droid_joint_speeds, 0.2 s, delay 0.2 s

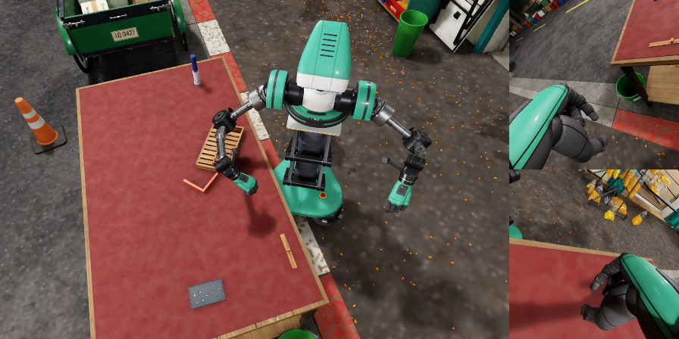R joints 46 53 -25 95 95 -89 -60, 495 -252 115, 1 3 -100, 9 100 3, 14, tips 15 26 125, 15 67 125, 6 44 75, -10 40 66, -21 39 59. L joints 54 61 -15 103 70 -88 7, 541 350 261, 0 -1 -100, -96 26 0, 14, tips 15 -26 124, 15 -67 126, 6 -43 75, -10 -40 66, -21 -39 59. Torso joints 205. Base. Camera 1345 -19 1579, -55 -13 -83, -21 98 -2

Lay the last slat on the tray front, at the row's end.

[0.13, -0.19, -0.12, -0.06, -0.22, 0.15, 0.32, 0.85, 0.000, 0.000, 0.000, 0.000, 0.000, 0.000, 0.000, 0.000, 0.000, 0.000, 0.000, 0.000, 0.000, 0.000, 0.000, 0.00, 0.00, 0.00, 0.00, 0.00, 0.00, 0.00, 0.85, 0.000, 0.000, 0.000, 0.000, 0.000, 0.000, 0.000, 0.000, 0.000, 0.000, 0.000, 0.000, 0.000, 0.000, 0.000, 0.000, 0.000, 0.000, 0.00]
